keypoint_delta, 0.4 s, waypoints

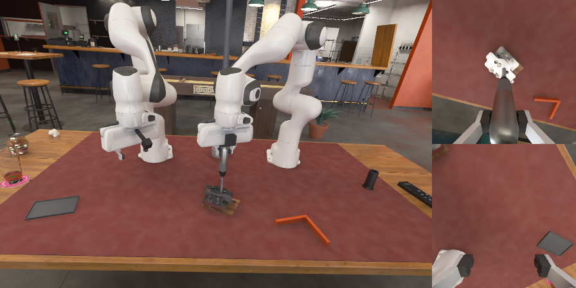R -270 376 720, 0 100 0, -69 0 -73, 80. L 53 359 730, 1 100 1, 93 -1 37, 32. Camera 597, 3 41 91, 100 -6 0

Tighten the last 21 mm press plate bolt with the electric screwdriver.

R501500500498501501498500501 L500504503471500486529500509
